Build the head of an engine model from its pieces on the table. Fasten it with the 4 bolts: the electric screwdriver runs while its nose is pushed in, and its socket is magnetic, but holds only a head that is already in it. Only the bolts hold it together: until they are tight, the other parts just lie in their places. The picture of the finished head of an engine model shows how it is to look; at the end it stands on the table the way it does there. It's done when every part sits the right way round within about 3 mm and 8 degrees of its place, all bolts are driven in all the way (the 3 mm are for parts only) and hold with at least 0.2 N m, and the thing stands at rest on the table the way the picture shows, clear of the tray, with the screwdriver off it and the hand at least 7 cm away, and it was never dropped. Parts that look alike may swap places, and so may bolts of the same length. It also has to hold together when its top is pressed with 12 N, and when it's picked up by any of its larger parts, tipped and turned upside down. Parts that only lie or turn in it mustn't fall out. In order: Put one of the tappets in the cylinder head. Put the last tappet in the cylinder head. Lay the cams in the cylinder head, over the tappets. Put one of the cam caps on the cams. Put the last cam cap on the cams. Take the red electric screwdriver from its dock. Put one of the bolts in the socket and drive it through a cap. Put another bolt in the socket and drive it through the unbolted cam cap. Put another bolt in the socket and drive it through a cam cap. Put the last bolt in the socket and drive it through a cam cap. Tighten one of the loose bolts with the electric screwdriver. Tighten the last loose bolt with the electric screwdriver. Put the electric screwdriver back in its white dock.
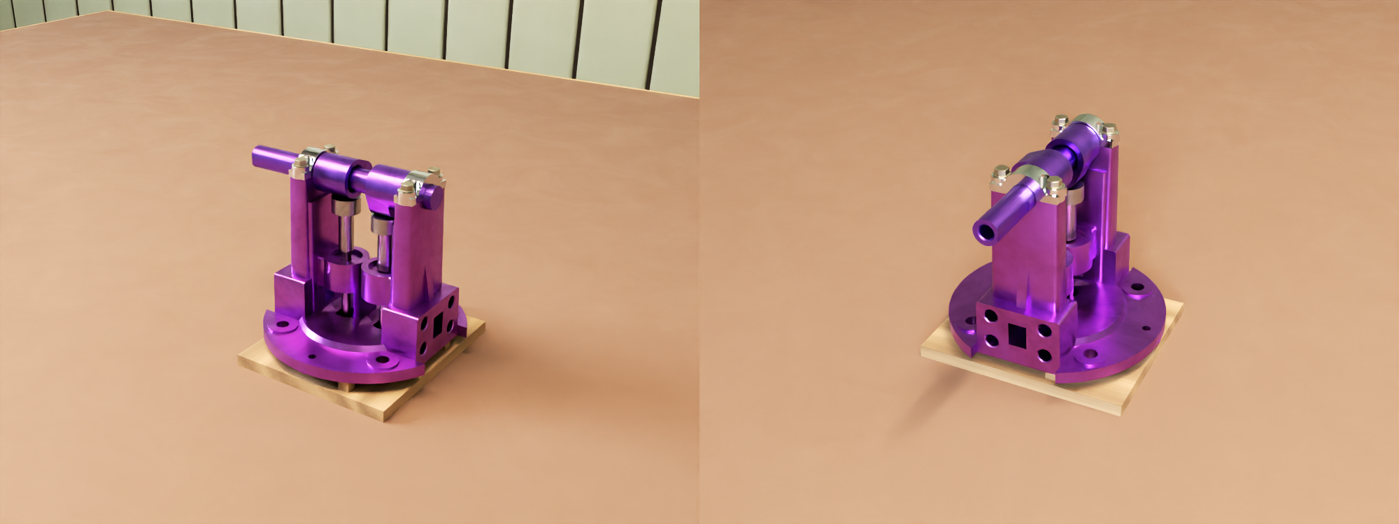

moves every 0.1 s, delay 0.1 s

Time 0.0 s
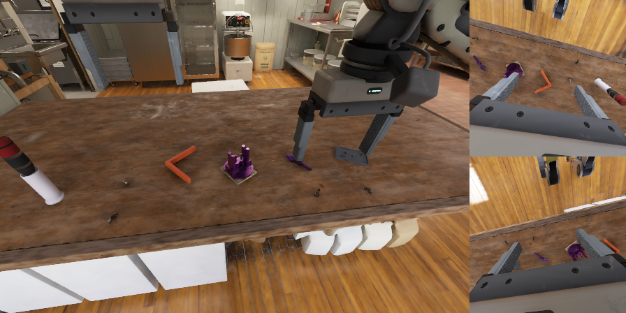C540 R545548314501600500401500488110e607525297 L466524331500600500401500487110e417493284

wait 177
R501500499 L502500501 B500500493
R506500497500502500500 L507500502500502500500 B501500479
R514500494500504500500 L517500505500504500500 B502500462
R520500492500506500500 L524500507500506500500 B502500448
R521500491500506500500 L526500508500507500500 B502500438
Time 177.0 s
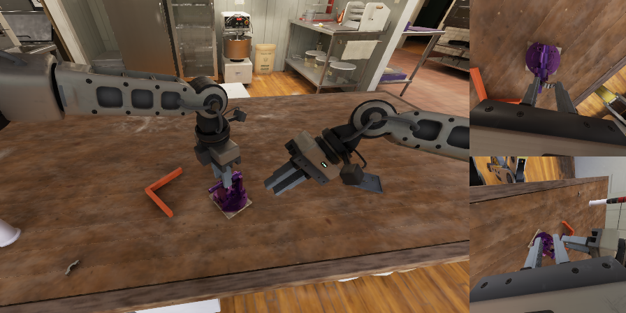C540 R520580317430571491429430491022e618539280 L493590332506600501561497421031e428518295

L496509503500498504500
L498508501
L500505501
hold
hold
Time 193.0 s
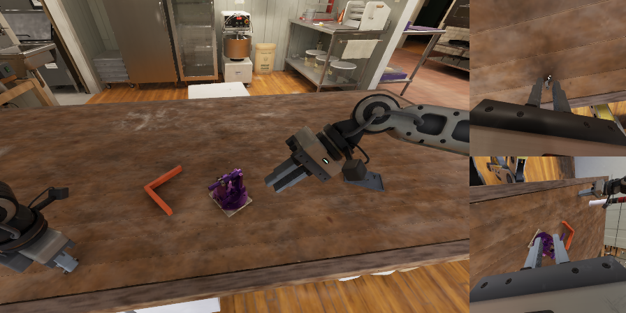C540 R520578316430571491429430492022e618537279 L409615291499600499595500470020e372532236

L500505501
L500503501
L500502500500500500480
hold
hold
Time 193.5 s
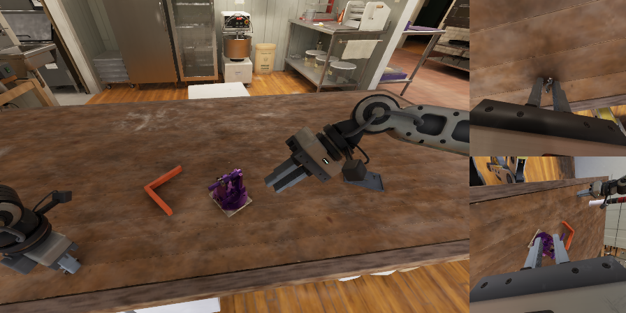C540 R520579316430571491429430492022e617537279 L409617291500600499595500470019e372532237

L500502500
hold
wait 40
R500500500500500500505 L500501500
R497500501496502499500 L500494500
R494499502490505497500 L501485501501501500500
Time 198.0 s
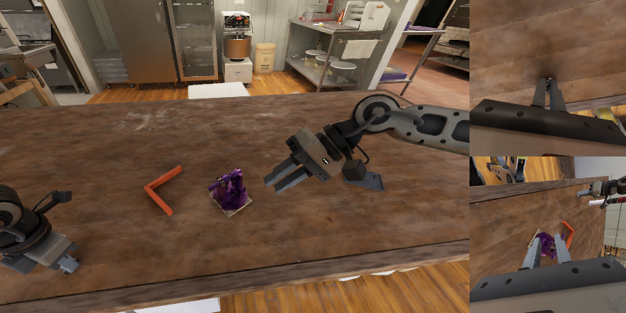C540 R520579316430571491429430492027e617537279 L409617291499600499595500470010e372532237

R490498502483509495500 L510480504502507498500e499501494
R487498502477512493506e484496521 L522480506503515496500
R485497503474515491500 L532483508505522495500e501498507
R483497502472516490504 L540486511508527493500
R483498502471517488500e476493524 L543489511509530493500
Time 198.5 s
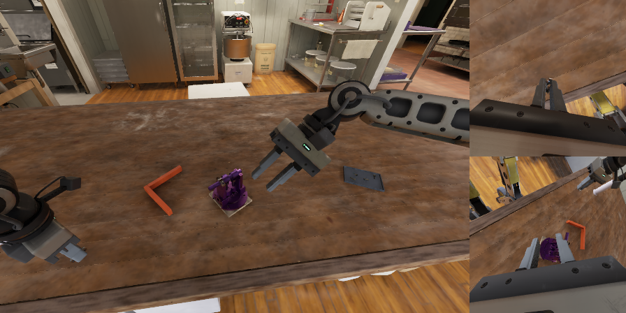C540 R514577317436573478424443532037e610536288 L419608294506600505585498447010e372531237

R483497503471517487505 L542488511510530494500
R483498503472517486500 L542488511511530494500
R483498503473517485500 L542487513513529495500
R484500501478514487500 L542487513514529496500
R485504498485510490500 L543487512514529497500
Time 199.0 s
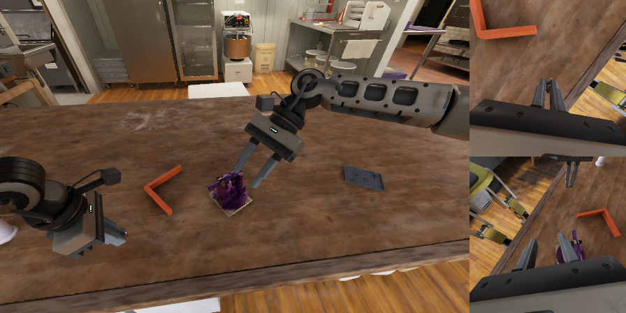C540 R505580320444572458432490573042e597537301 L442605301522596518544506411010e375533247

R488508496491505494500 L544488513515528497500
R491509495497502498505 L543488513516528498500
R494508495 L543488512517527499500e513495526
R497506496 L542488510517526500500
R498503498500500500497 L542488510518526500500
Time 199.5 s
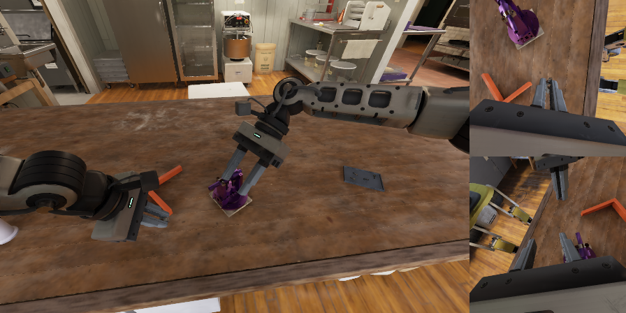C540 R499580316447571454437504578047e590533304 L465594306537588529495533406010e380528260

L542488511519526500500
R500500500 L542487511520525501500e519497525
L541487509521524502500
L537488508520521502500
L532490507517517502500
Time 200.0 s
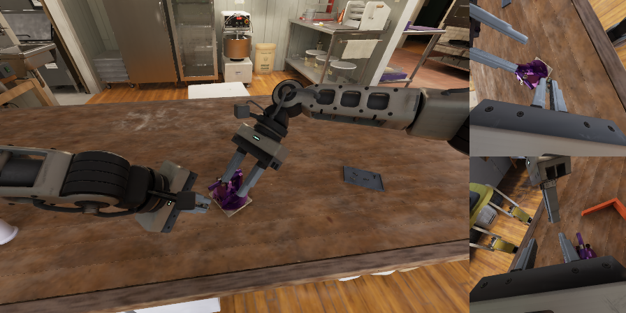C540 R499580316447571454438504578044e590534304 L487588311551577539455562435010e390527273

L524492506513512502500
L516495504509508501500e511497509
L508497503505505500500
L504498502503503500500
hold
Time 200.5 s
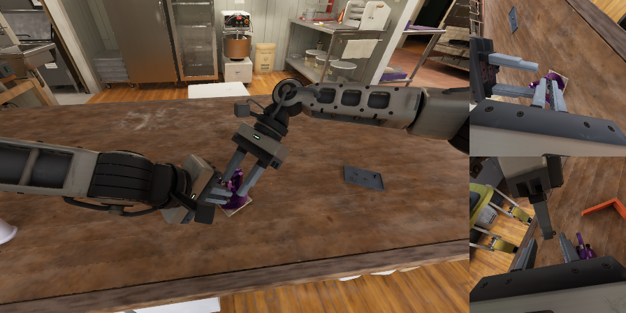C540 R499584317447571454437504578044e590538305 L497589315556571543444571457010e397530281

hold
hold
L500500500
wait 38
R498502499
R495506497
R492509495500500500497
R492509494500500500507e495500502
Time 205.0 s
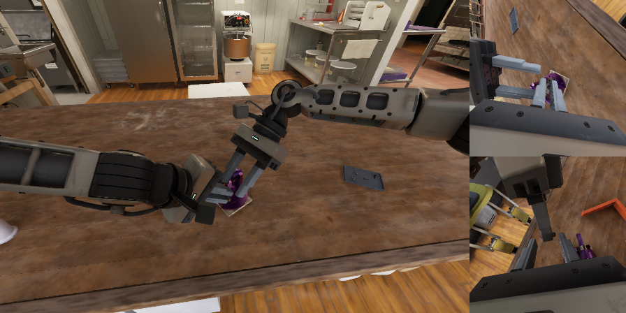C540 R498585317447571454437504578044e590538305 L497588315557570543444571457010e398530281

R494507496
R496505497
R498504499
hold
R500500500
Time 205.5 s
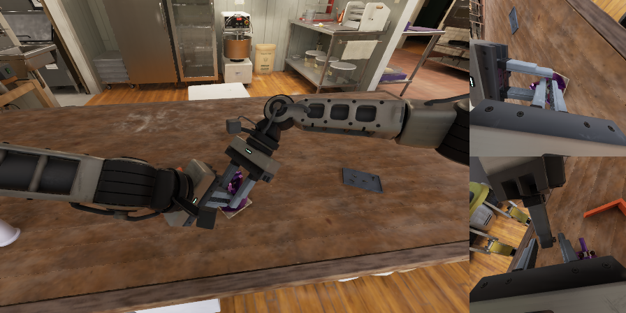C540 R495587314447571454437504578041e588537305 L497587314557570543444571457010e398528280

R500500500500500500460
hold
hold
hold
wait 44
L500500500500500500514
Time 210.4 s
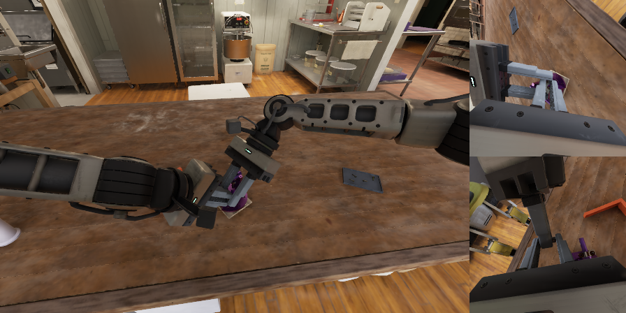C540 R495587314447571454437504578031e588537305 L497587314557570543444571457010e397527280

L500500500500500500512
hold
hold
R501501501 L498498499
R505506504 L494492496
R509510509502500498500 L488487493
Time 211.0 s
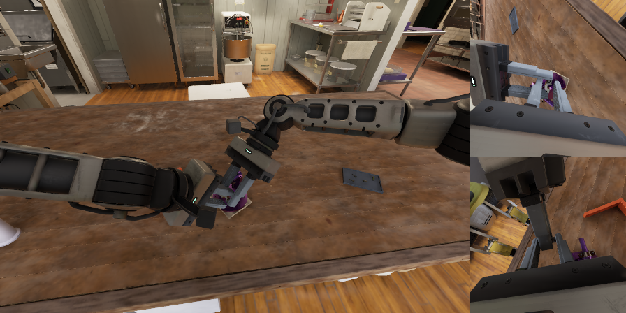C540 R495587314447571454437504578031e588537305 L497586314557570543444571457022e397527280

R510509514505500494500 L482483491498499501504
R509505520509500489500 L474483491496497501505
R508503528515500483500 L462488494493494502500
R507501534519499478500 L452492497490492502503e474484461
R507499538521499475500 L448491500488491502500
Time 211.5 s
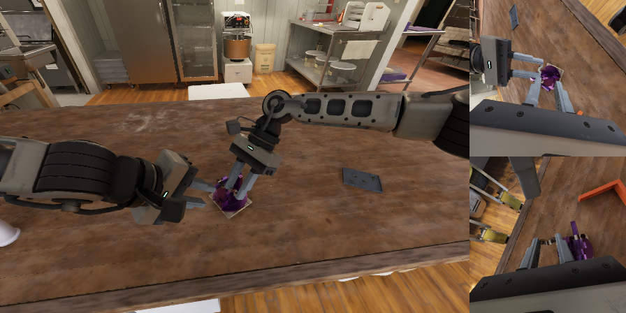C540 R500591323458583464438503578031e585533306 L484579310553574542445568451027e388520269

R507499538521500476500 L448489501488491503504
R506498535519500479500 L447491500488491503500
R505499527515500483500 L446492499489490503503
R502503516509500489500 L445492500489490504500
R500508506504500495500 L445491500489490504504
